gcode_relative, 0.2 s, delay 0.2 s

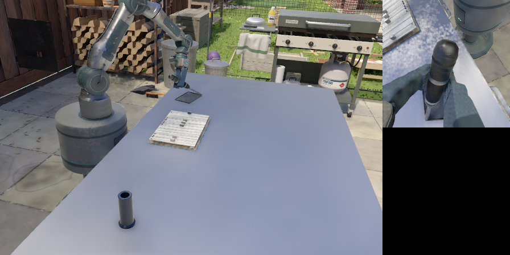R 347 326 73, -1 -45 -89, -71 63 -31, 26. Base. Camera 831 -1270 668, -21 87 -45, 97 26 4

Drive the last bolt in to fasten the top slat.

G91 G1 X-3.5 Y-2.3 Z6.9 A0.0 B0.0 C0.0 S0.0
